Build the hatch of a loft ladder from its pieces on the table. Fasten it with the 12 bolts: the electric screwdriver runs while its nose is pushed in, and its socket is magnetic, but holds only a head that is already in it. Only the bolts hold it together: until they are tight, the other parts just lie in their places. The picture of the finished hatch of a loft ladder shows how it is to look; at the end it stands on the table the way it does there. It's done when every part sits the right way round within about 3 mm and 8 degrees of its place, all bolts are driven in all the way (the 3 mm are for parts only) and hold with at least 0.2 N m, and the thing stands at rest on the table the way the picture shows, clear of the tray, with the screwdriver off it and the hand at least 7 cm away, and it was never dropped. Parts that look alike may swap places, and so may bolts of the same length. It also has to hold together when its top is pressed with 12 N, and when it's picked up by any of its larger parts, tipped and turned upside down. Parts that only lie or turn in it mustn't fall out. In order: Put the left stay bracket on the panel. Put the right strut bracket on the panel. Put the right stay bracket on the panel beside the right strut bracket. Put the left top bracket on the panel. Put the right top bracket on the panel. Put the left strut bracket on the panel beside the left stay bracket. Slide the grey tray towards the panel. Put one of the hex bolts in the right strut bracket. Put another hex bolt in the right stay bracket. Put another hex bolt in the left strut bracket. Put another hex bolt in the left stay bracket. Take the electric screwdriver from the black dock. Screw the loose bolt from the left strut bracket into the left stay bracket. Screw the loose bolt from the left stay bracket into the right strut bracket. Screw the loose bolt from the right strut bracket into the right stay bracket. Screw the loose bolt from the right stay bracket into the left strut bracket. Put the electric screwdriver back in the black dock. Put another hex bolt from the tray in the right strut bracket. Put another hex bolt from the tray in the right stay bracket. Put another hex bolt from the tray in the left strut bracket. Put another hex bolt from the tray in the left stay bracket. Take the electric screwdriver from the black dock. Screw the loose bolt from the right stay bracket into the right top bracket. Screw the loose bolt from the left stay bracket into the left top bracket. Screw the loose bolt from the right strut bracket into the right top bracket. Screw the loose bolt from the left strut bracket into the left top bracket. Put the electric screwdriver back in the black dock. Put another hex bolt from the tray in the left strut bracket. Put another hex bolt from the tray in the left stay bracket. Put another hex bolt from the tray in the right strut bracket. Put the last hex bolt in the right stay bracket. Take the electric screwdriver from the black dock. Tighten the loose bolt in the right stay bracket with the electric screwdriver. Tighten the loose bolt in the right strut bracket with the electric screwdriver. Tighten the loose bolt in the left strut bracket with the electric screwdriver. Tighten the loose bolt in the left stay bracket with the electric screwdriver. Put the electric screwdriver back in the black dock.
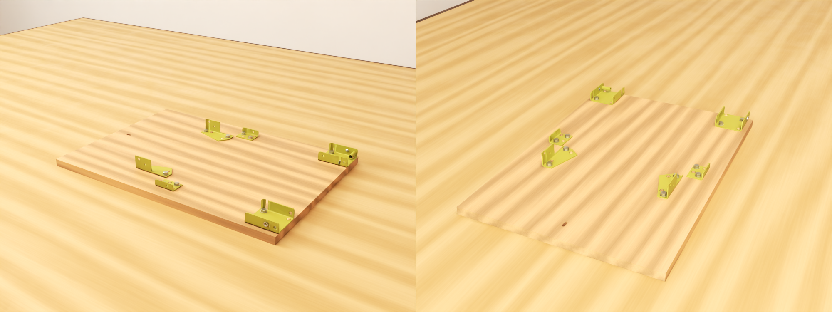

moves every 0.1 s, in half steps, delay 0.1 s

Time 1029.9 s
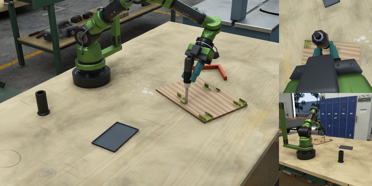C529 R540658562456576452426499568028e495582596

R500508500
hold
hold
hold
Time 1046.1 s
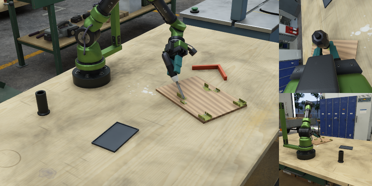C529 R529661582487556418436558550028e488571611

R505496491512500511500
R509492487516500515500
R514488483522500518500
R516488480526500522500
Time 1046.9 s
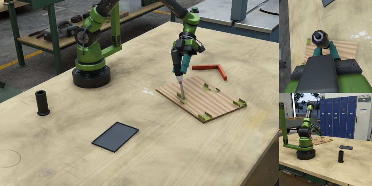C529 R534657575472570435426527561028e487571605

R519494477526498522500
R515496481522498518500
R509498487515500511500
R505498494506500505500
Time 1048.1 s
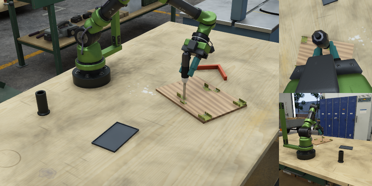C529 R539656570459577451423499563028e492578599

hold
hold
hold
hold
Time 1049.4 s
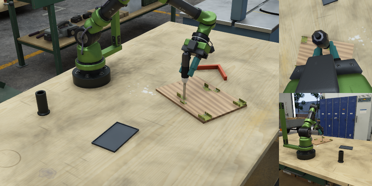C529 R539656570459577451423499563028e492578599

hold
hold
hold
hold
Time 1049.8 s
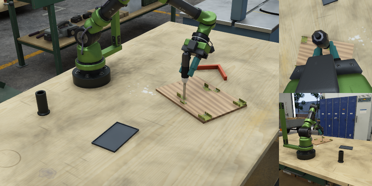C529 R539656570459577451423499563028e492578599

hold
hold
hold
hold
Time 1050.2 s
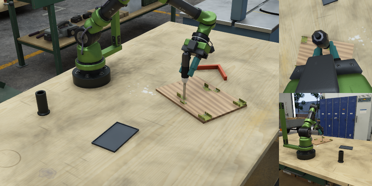C529 R539656570459577451423499563028e492578599

hold
hold
R500500500
R500502500
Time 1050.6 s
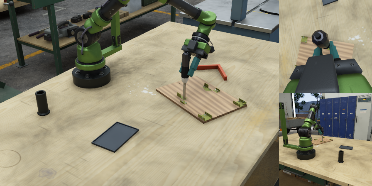C529 R539656570459577451423499563028e492578599

R499504501
R499506501
hold
R500508500
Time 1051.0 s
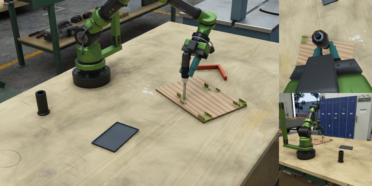C529 R539656570459577451423500563028e492578599

hold
R500508500
hold
hold
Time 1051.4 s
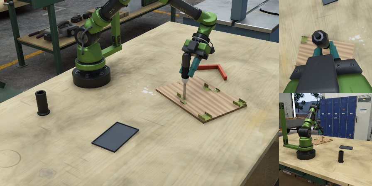C529 R539657569459577451423499563028e493578599

R499508501
hold
R497508500
hold
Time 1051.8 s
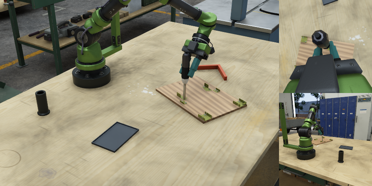C529 R539657570459577451423499563028e493578599

R497508500
R499508499
hold
R499508499
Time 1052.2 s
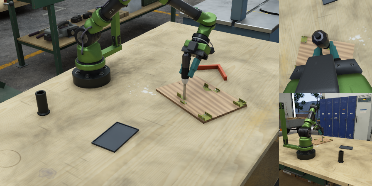C529 R539657569459577451423500563028e493578599

hold
R500508500
hold
R499508501
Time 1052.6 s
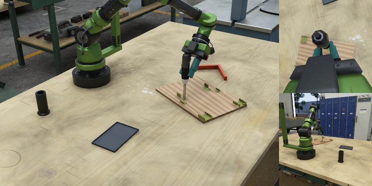C529 R539657569459577451423499563028e493578599

hold
R496508502
hold
R496508499
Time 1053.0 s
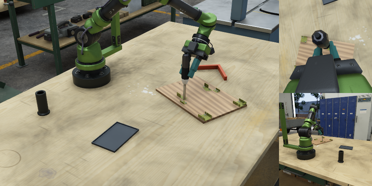C529 R539657570459577450423500563028e493578599

R497508497
hold
R499508499
hold
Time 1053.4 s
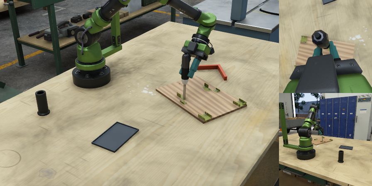C529 R539658569459577451423500563028e493578599

R500508500
hold
hold
R499510501
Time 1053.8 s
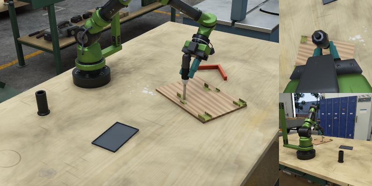C529 R539658569459577451423499563028e493579599

hold
hold
hold
hold
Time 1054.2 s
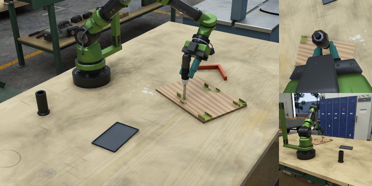C529 R539658570459576450423500563028e493579599

hold
hold
hold
hold
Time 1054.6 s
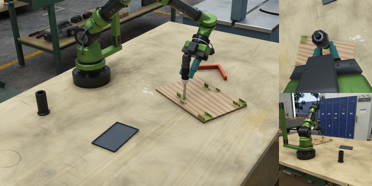C529 R539658570459576450423500563028e493579599

hold
hold
hold
hold
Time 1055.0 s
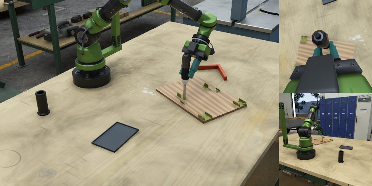C529 R539658570459576450423500563028e493579599

hold
hold
R499508499
R499506499
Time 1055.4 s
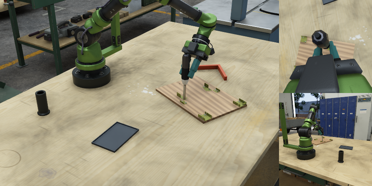C529 R539658570459576450423500563028e493579599

R496504499
R496500499
R497500500
R499500499
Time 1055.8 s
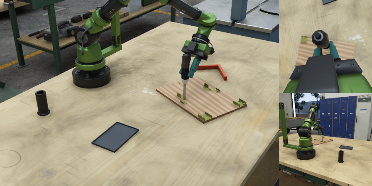C529 R539657569459577451423500563028e493578599

hold
hold
hold
hold
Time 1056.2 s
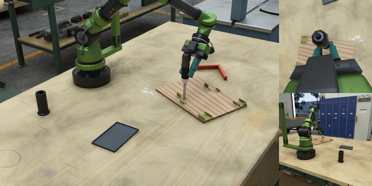C529 R539657569459577451423499563028e493578599

hold
hold
hold
hold
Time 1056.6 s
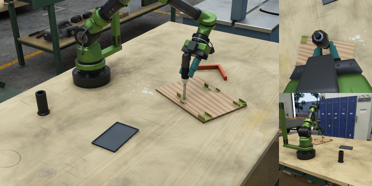C529 R539657569459577451423499563028e493578599

hold
hold
hold
hold
hold
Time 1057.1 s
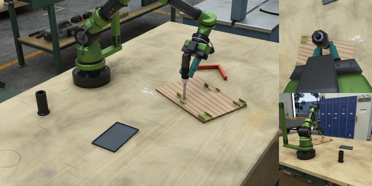C529 R539657569459577451423499563028e493578599

hold
hold
hold
hold
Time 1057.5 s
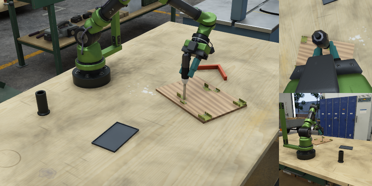C529 R539657569459577451423499563028e493578599

hold
hold
hold
hold
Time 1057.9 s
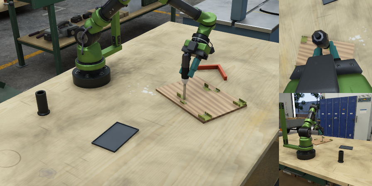C529 R539657569459577451423499563028e493578599

hold
hold
hold
hold
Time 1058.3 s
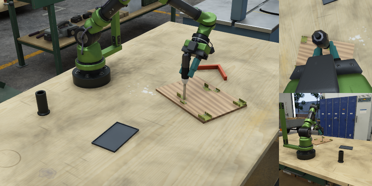C529 R539657569459577451423499563028e493578599

hold
hold
hold
hold
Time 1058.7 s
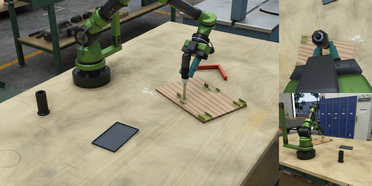C529 R539657569459577451423499563028e493578599

hold
hold
hold
hold
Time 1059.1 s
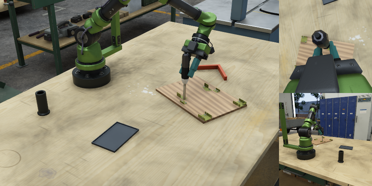C529 R539657569459577451423499563028e493578599

hold
hold
hold
hold
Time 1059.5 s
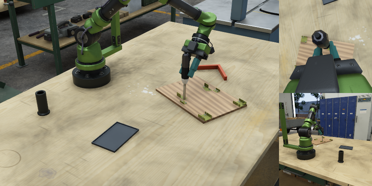C529 R539657569459577451423499563028e493578599

hold
hold
hold
hold
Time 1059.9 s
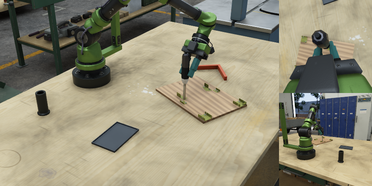C529 R539657569459577451423499563028e493578599

hold
hold
hold
R499502501499500501500
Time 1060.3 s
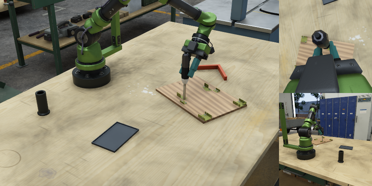C529 R539657569459577451423499563028e493578599

R504502504495500509500
R512502508491500516500
R519504512488500522500
R523504513485500525500
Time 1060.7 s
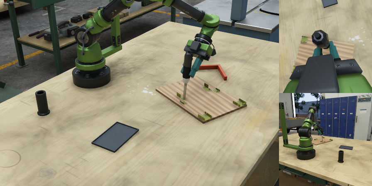C529 R541657571454571447423497563028e496581601

R525506515484500526500
R525508515484500526500
R522510515485500525500
R519508512487500520500
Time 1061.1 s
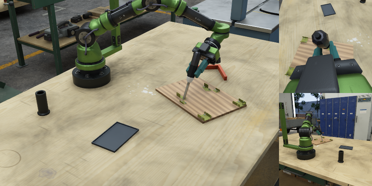C529 R546658574440553440425489565028e508594611

R512506508492498512500
R506502503497498506500
R504498501
R501494501
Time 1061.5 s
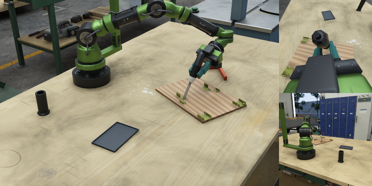C529 R548659575436544437425485565028e513603617

R500490500500500497500
R500486497501500496500
R497480497505500491500
R497476497508500486500
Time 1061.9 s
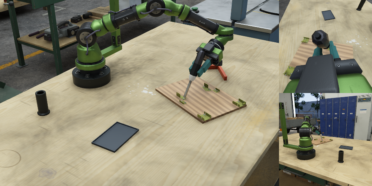C529 R548657575438547437425487565028e513601617

R506480505504502484500
R516488515501506484500
R529490530499510477500
R538490544498512468500
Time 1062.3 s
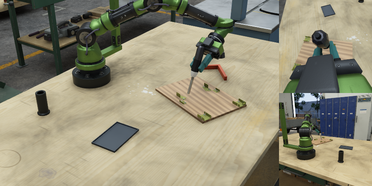C529 R550653577442556441426494567028e510596615

R543494554499510460500e494490500
R541498555499510458500
R534502548499508463500
R525506540499506472500
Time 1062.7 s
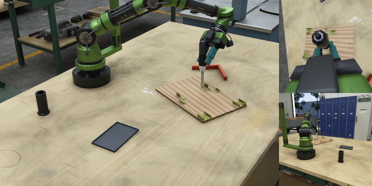C529 R559653589456571444433516573028e509594615

R515504525499502483500
R506502511500500492500
hold
hold
